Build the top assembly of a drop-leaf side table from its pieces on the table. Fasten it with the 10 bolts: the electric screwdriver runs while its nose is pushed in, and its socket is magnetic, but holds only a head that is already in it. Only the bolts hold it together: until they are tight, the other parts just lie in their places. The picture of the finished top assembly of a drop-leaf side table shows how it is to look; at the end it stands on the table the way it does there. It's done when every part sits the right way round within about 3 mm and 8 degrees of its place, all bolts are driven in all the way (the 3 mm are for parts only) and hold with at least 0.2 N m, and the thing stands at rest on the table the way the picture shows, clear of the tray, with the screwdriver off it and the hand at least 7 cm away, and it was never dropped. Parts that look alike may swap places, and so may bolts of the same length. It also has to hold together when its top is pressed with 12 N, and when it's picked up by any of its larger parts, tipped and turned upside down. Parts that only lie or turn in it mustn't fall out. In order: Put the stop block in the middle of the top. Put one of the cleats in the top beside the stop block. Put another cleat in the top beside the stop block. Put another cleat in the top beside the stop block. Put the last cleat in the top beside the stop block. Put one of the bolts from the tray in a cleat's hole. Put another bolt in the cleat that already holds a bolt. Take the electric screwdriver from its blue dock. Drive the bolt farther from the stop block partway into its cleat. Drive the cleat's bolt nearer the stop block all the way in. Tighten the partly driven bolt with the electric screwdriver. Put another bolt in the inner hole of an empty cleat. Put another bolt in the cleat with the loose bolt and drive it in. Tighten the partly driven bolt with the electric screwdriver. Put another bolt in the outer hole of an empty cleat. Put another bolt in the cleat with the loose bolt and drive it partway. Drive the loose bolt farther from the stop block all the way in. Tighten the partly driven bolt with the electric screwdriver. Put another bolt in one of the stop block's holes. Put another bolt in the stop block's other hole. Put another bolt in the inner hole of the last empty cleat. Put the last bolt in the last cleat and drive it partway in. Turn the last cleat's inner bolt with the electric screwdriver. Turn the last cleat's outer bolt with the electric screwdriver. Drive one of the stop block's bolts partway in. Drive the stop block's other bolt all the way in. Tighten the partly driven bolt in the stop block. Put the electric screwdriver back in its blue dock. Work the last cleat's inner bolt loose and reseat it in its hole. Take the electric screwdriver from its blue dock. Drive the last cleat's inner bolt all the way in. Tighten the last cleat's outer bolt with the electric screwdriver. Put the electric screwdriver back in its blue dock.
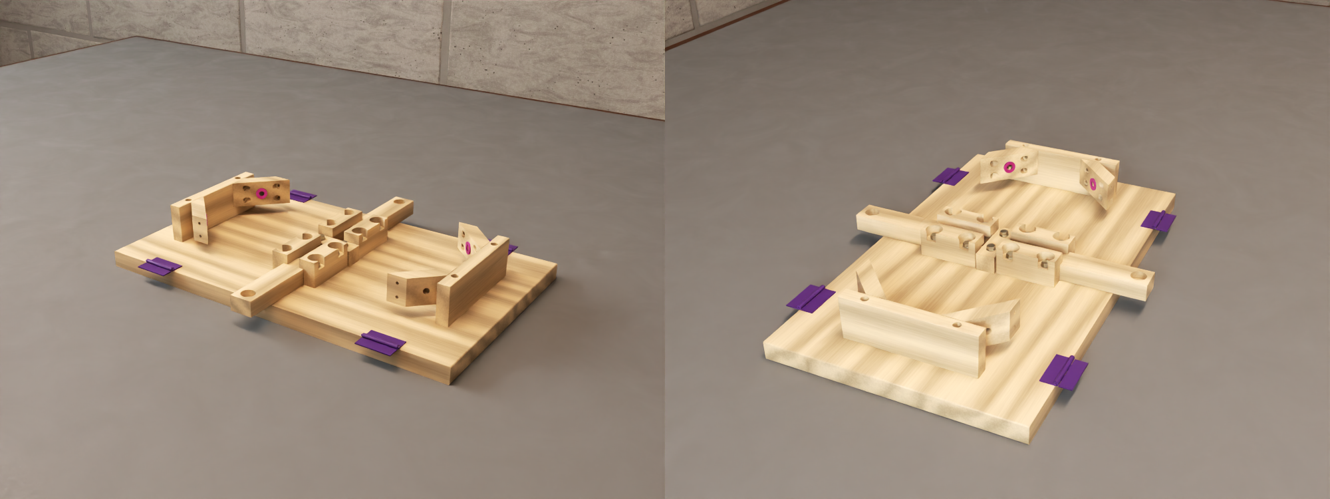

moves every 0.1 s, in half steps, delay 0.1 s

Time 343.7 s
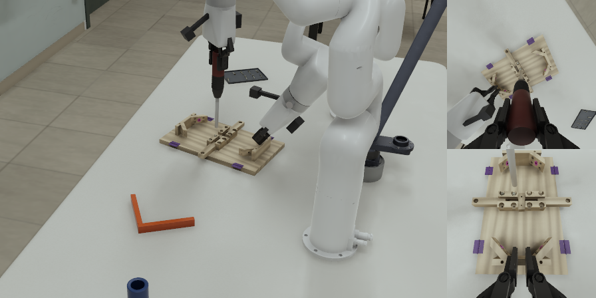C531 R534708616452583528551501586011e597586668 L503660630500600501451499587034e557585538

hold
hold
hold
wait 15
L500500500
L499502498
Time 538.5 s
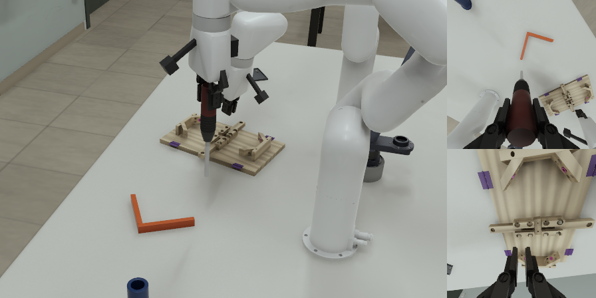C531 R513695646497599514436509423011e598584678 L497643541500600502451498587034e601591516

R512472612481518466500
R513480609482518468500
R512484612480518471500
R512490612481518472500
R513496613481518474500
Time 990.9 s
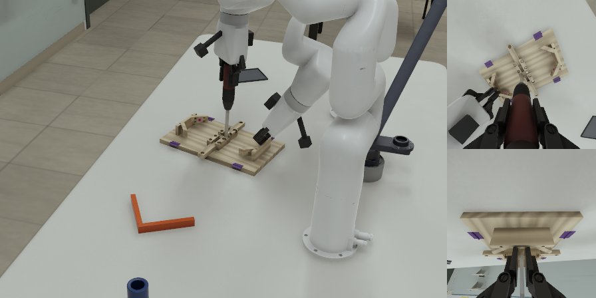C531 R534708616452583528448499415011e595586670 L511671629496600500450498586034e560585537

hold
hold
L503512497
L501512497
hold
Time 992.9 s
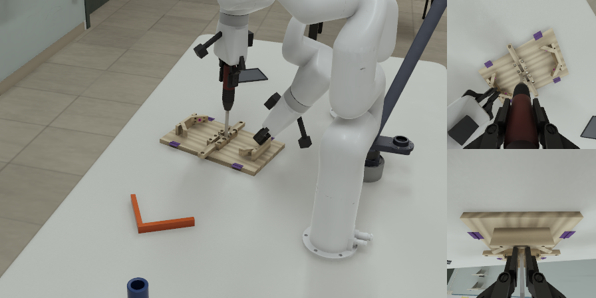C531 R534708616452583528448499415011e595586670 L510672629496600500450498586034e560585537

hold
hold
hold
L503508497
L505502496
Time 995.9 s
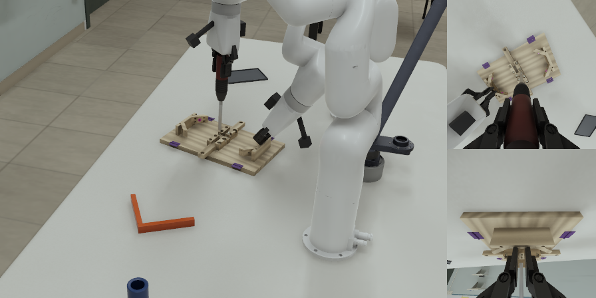C531 R534708616452583528448499415011e595586670 L506666633497600499450499586034e555586540

hold
hold
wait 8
L500500500
L500502500
L500508500
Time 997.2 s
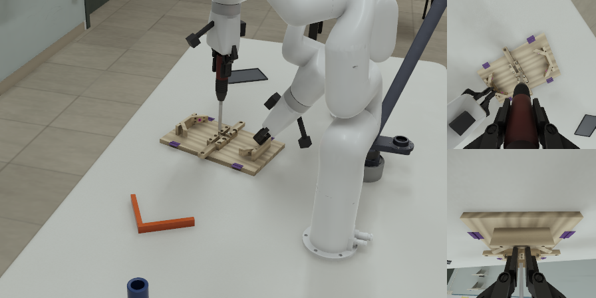C531 R534708616452583528448499415011e595586670 L506667633497600499450499586034e555586540

L499512498
L499510498
L499504498
L500502500
hold
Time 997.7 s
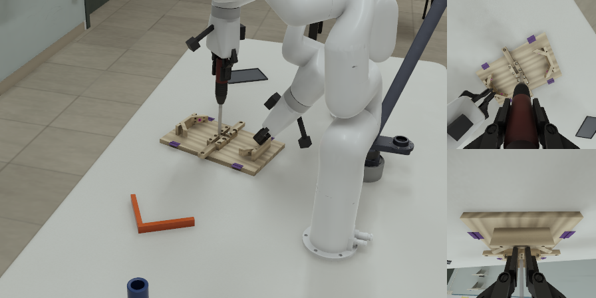C531 R534708616452583528448499415011e595586670 L505669633497600499450499586034e554586540

L500500500
L500500500
hold
L500500500
hold
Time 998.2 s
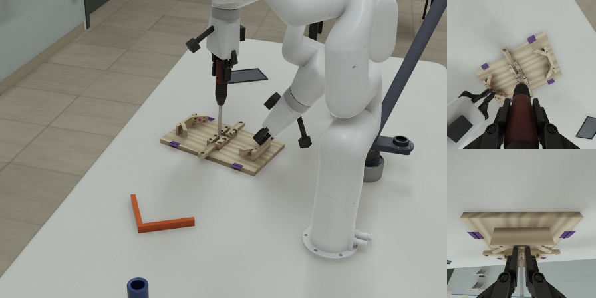C531 R534708616452583528448499415011e595586670 L505670633497600499450499586034e554586540

hold
hold
hold
hold
hold
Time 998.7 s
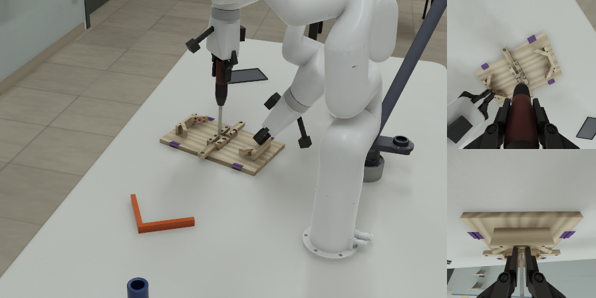C531 R534708616452583528448499415011e595586670 L505670633497600499450499586034e554586540

hold
hold
hold
hold
hold
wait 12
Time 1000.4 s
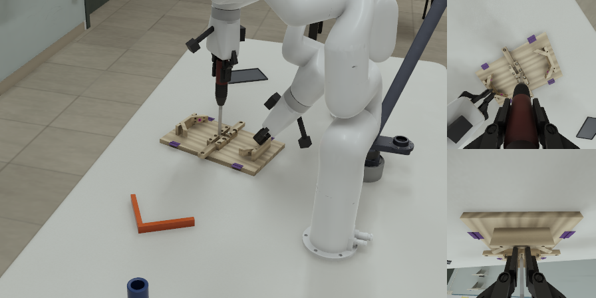C531 R534708616452583528448499415011e595586670 L505670633497600499450499586034e554586540

hold
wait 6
L502500499
L501504497
L503508497
L501510497
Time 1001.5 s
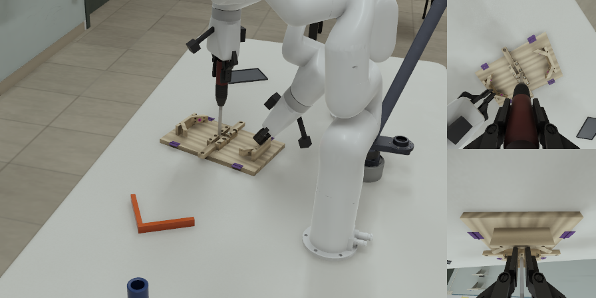C531 R534708616452583528448499415011e595586670 L506670632497600499450499586034e555586540

L501512497
L501512497
hold
L503514495
L503514495
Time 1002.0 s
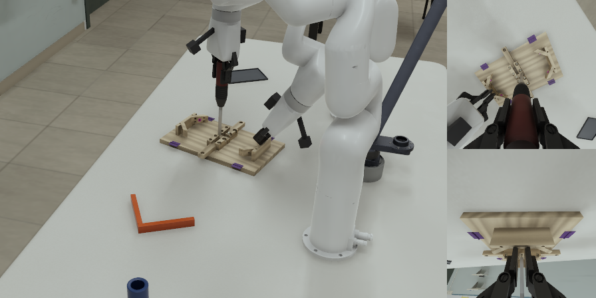C531 R534708616452583528448499415011e595586670 L506671632496600499450499586034e555586540

hold
hold
hold
L503514497
hold
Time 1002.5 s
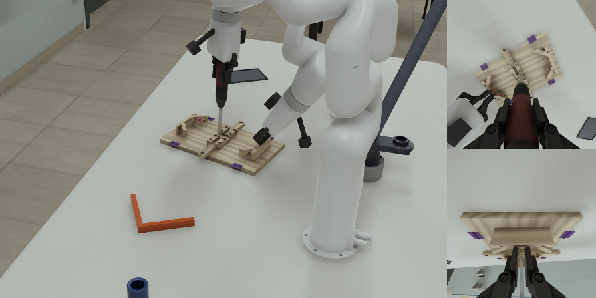C531 R534708616452583528448499415011e595586670 L506671632496600500450499586034e555586540

L503514495
hold
L501514497
hold
hold
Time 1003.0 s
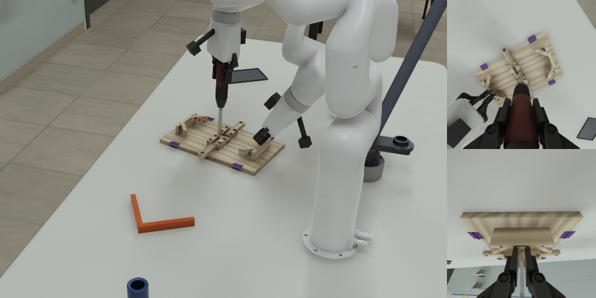C531 R534708616452583528448499415011e595586670 L506671632496600499450499586034e554586540

hold
hold
hold
hold
hold
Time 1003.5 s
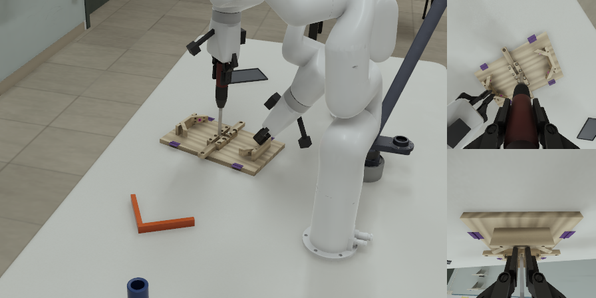C531 R534708616452583528448499415011e595586670 L506671632496600499450499586034e554586540

hold
hold
L501514496
hold
hold
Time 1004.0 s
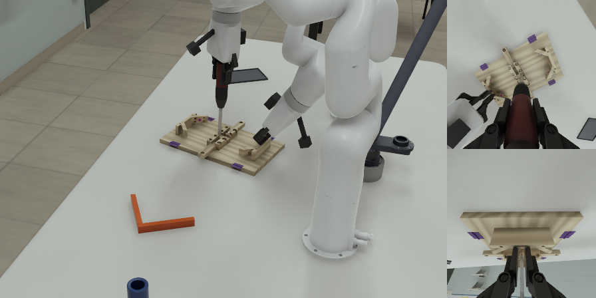C531 R534708616452583528448499415011e595586670 L506672632497600500450499586034e554586540

hold
hold
hold
hold
hold
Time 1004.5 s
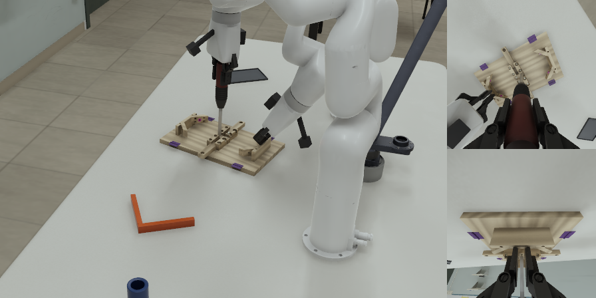C531 R534708616452583528448499415011e595586670 L506672632497600500449499586034e554586540

hold
hold
hold
hold
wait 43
L503506497
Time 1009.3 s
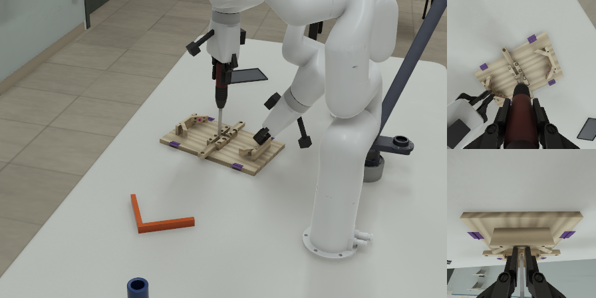C531 R534708616452583528448499415011e595586670 L506672632497600500450499586034e554586540

L503502497
L502500499
L500500500
L500500500
L500498500
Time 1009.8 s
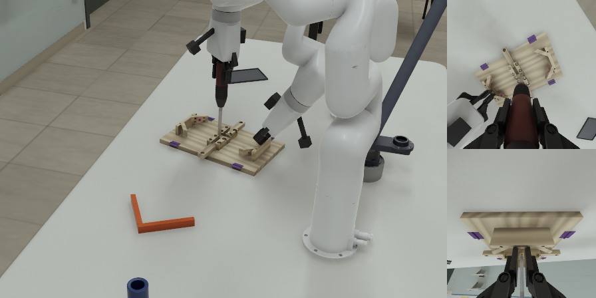C531 R534708616452583528448499415011e595586670 L506671632497600499450499586034e555586540

L500494500
L500492500
L500488500
L500486500
R503512503 L500486500
R503510503 L502488499
R503506501 L500478500
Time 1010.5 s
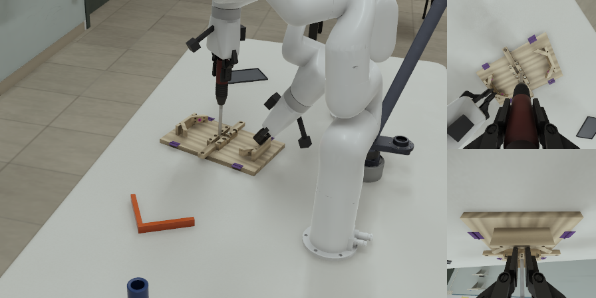C531 R534708616453583528448499415011e595586670 L506668632497600499450499586034e555586540

R500504500 L500472500
R500500500 L500476500
R500496500 L500486500
R500492500 L500492500
R499488498
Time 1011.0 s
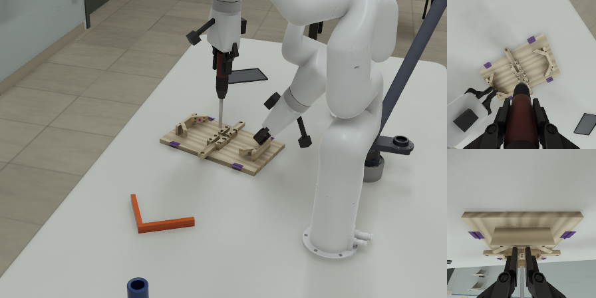C531 R534707616453584528448500415011e595586670 L506664632497600499450499586034e556586539

hold
hold
hold
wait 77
L500492500
L500482500
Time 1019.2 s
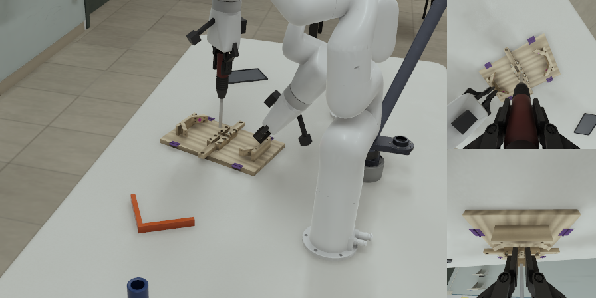C531 R535706616453584528448499415011e596585670 L506664632497600499450499586034e556586539

L500462500
L500448500
R500494500 L500442494
R500486500 L499452484
R498472501 L497464465
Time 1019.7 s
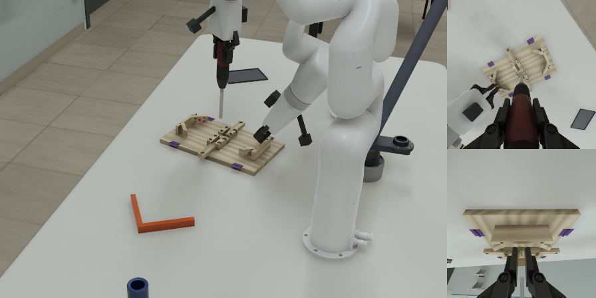C531 R534705616453584528448499415011e597585671 L506653631497600499450499586034e558585538

R497462503499500498500 L495468445
R488462508496500493500 L494466422
R478474517491500486500 L492466406
R459482536486502475500 L488468395
R444486547480500462500 L489470392
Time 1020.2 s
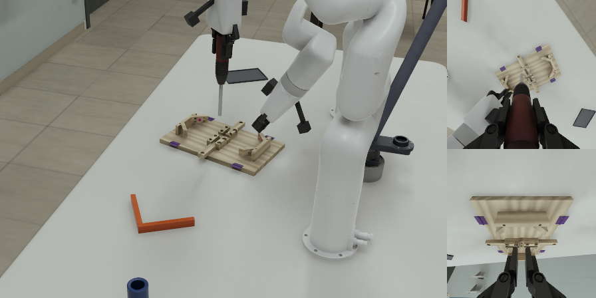C531 R531698618458588524448499414011e606584675 L504645613497600499450499586034e574583529

R429492556474500456500 L490474396
R426500557471500455500 L492476394e566510477
R435510552475502460500 L491482392
R452520540479500467500 L491488390
R474528523487500479500 L489492390
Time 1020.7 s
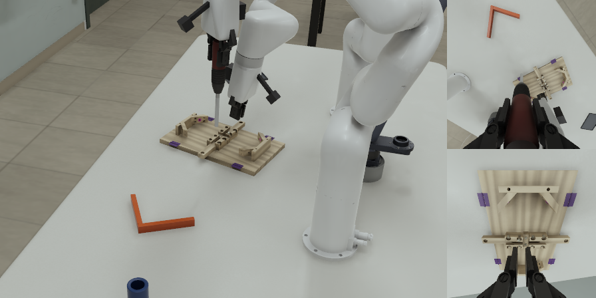C531 R515698631493600504448500415011e596585677 L502640586497600499450499587034e590586522

R487536512 L490498394
R496540501499500496500 L491502392
R499536503 L496506392
R500526500 L496510394
R501514497499500503500 L493512406
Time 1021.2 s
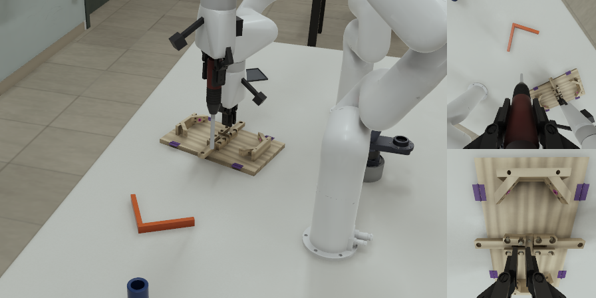C531 R513707634500600500447501415011e588587676 L499641555497600499450499586034e600590518

L494512420
L495506443
L497502465
L498500482
L498498494
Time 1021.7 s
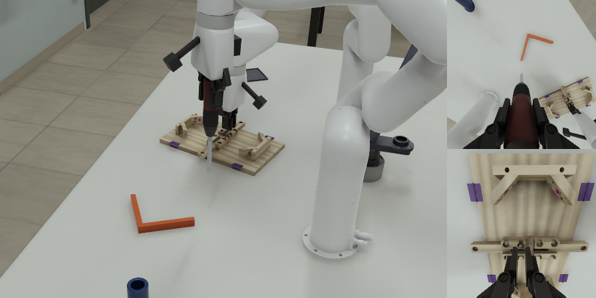C531 R513708634500600500447500415011e588587676 L498643542497600499450499586034e603592517

hold
hold
hold
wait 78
R501504502
R501508502
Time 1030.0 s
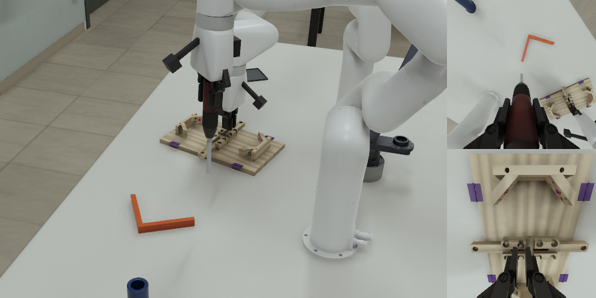C531 R513708634499600500448500415011e588587676 L498643541497600499450499586034e603591517

R503514503
R503514501
R502514499
R500510500
R500506500
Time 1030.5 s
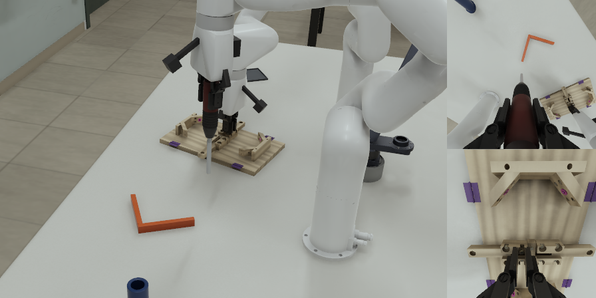C531 R513711634500600500447500415011e586587676 L498643541497600499450499586034e603591517

R500504500
R499506498
hold
R500502500
hold
